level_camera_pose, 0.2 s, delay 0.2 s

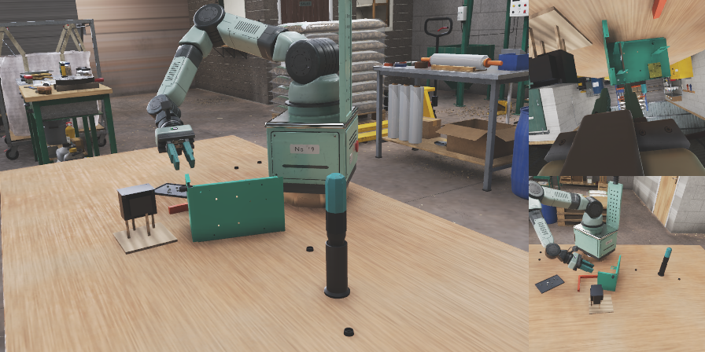R -220 321 1225, 33 47 -82, 92 1 38, 28. Camera 479, -2 29 96, 100 5 0
R445580556533547418592501538028

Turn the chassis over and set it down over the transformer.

R447566546553552434577503564028
